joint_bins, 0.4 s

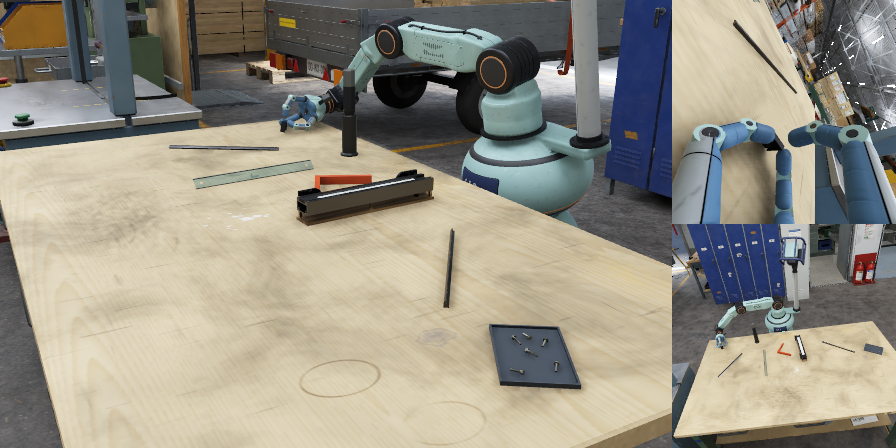R joints 77 75 55 90 93 -74, 323 -579 37, 96 25 -16, 30 -82 49, 20, tips 0 -19 133, 12 7 130, -17 10 133. Torso joints 155. Base. Camera 1171 1424 489, -43 -84 -34, -89 46 -1

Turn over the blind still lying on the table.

130 130 126 127 130 128 9 128 128 128 128 128 128 128 128 128 128 128 128 128
